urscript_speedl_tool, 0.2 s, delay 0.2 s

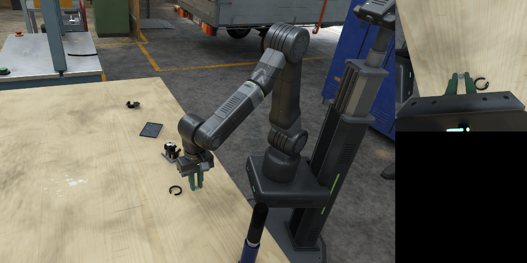R 38 677 721, 9 100 -1, -90 8 -42, 16. Base. Camera 1488, 3 54 84, 100 -6 0

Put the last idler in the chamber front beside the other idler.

speedl(in_tool([-0.200, -0.013, -0.046, 0.21, 0.02, -0.54]), a=5)
rq_move(235)
set_base([0.000, 0.000, 0.00])
